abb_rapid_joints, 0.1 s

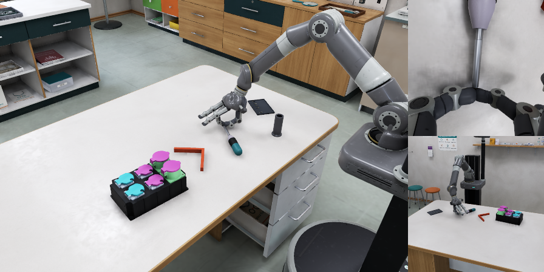R joints 1 47 3 91 23 38 -93, 721 109 20, 21 34 -92, 48 78 40, 0, tips 0 -11 158, 30 112 167, 0 6 160, -30 114 166. Torso joints 681. Base. Camera -129 1197 915, 55 -61 -57, -74 -67 1
MoveAbsJ [0.9,47.2,3.5,91.1,22.6,37.7,-93.1], vmax, fine, tool0;
g_MoveTo 0.0;
Set_thumb [0.0,-10.8,157.6];
Set_index [30.3,111.9,166.6];
Set_middle [0.0,6.3,160.3];
Set_ring [-30.3,113.8,166.1];
Set_torso [680.8];
Set_base [0.0,0.0,0.0];

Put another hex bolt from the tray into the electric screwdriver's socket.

MoveAbsJ [6.8,47.0,9.3,93.9,27.4,33.9,-98.6], vmax, fine, tool0;
Set_thumb [0.0,-9.7,156.4];
Set_index [30.3,111.5,167.4];
Set_middle [0.0,4.6,159.4];
Set_ring [-30.3,117.5,163.1];
